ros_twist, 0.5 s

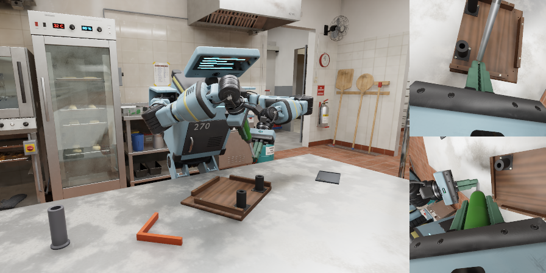R 552 -91 255, -32 56 -77, 45 -62 -64, 33. L 493 6 136, 31 -57 -76, -87 -50 1, 2. Base. Camera 1323 -665 421, -87 45 -19, 46 89 -1

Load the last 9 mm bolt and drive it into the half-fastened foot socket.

right_twist: {linear: {x: -0.001, y: 0.001, z: 0.001}, angular: {x: 0.00, y: 0.01, z: 0.00}}
right_gripper: {position: 0.024}
left_twist: {linear: {x: 0.004, y: -0.007, z: 0.008}, angular: {x: 0.00, y: -0.01, z: 0.00}}
left_gripper: {position: 0.004}
cmd_vel: {linear: {x: 0.000, y: 0.000}, angular: {z: 0.000}}
